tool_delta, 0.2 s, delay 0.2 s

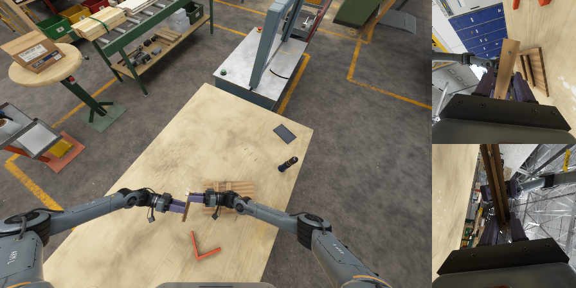R -127 768 77, -99 -16 5, 12 -87 -48, 28. L -163 788 30, 96 19 -21, -7 88 47, 44. Base. Head 0 64. Camera 930, 0 90 44, 100 0 0

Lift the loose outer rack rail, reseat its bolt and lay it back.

R500500500500500500472 L500500500500500500460 B500500500 E501500
